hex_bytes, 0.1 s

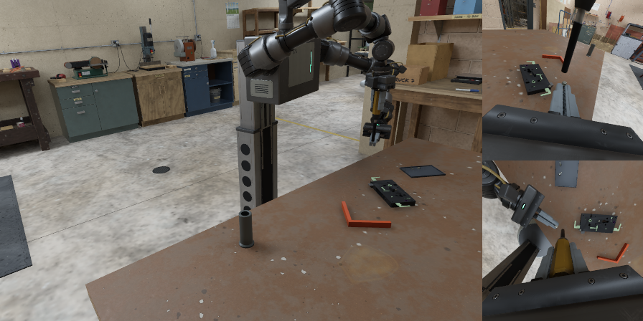R 518 319 1248, 1 100 1, 35 1 -94, 28. L 532 486 1281, -48 27 -84, -87 -1 49, 3. Base. Camera 624, -2 39 92, 100 5 0

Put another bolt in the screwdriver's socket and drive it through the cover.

800800800800800800FFF8017F8874800800800FFC800800800
